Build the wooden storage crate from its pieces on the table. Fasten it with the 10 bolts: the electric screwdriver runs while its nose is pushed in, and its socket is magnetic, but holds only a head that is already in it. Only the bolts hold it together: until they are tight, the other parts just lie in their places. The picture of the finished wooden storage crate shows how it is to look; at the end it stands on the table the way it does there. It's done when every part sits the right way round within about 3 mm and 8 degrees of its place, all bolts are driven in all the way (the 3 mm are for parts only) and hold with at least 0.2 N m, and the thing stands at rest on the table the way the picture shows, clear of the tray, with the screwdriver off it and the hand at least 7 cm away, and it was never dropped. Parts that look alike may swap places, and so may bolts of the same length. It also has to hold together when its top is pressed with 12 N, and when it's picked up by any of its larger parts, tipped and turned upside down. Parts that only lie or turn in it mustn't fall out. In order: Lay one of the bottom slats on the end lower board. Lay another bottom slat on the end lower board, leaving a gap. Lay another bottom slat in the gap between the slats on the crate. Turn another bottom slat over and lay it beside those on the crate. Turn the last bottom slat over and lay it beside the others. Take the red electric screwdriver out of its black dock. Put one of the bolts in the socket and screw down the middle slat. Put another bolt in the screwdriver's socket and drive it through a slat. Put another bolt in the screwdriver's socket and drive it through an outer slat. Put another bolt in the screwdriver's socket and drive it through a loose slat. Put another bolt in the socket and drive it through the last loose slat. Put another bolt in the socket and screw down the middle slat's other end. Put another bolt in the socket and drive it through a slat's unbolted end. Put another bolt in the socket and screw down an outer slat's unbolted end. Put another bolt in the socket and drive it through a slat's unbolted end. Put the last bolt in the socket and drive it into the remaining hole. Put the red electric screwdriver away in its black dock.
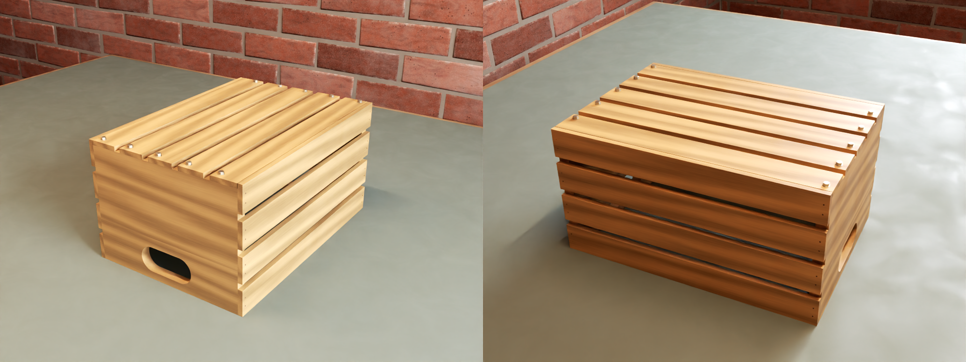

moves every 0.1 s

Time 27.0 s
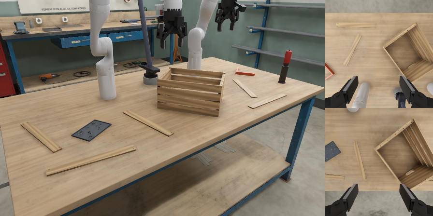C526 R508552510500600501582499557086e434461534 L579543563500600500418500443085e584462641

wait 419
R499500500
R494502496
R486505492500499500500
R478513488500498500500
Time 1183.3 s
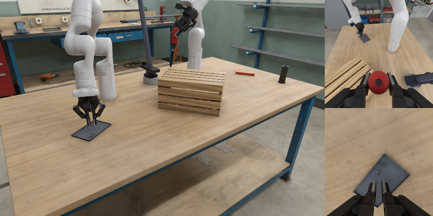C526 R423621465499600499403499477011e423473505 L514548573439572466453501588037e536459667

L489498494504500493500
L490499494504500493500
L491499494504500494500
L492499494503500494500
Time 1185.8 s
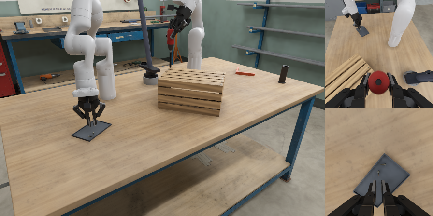C526 R423621465499600499403499477011e423473505 L508550570448581472453500588037e540459665

hold
L500503500500500499500
L500504500
hold
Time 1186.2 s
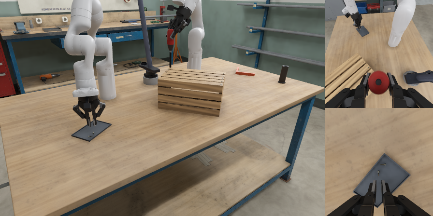C526 R423621465500600499403499477011e423473505 L508550570448581472453500588037e540459665

L500504501
hold
L500505501
hold
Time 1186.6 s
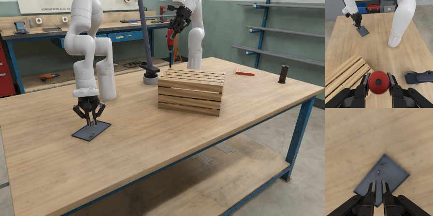C526 R423621465500600499403499477011e423473505 L508550570448581472453500588037e540459665

hold
L501504501
hold
hold
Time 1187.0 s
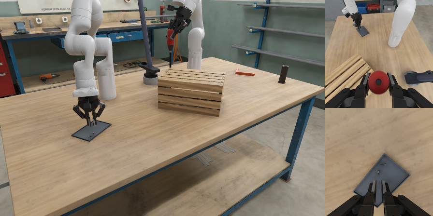C526 R423621465500600499403499477011e423473505 L508551570448581472453500588037e540459665

hold
L500504501
hold
L500505501
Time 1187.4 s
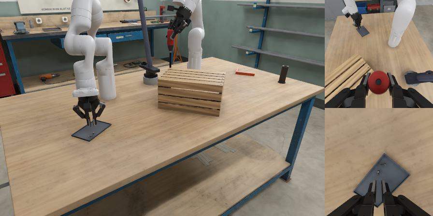C526 R423621465499600499403499477011e423473505 L508551570448581472453500588037e540459665

hold
hold
hold
hold
